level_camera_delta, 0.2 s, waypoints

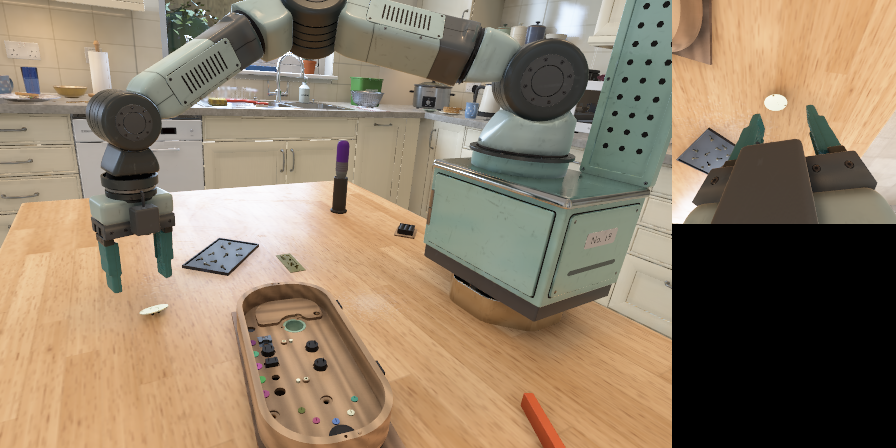R -269 297 539, 0 100 0, -68 -1 -73, 62. Camera 370, 2 35 94, 100 -7 0

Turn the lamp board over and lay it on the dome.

R499509500501496499500
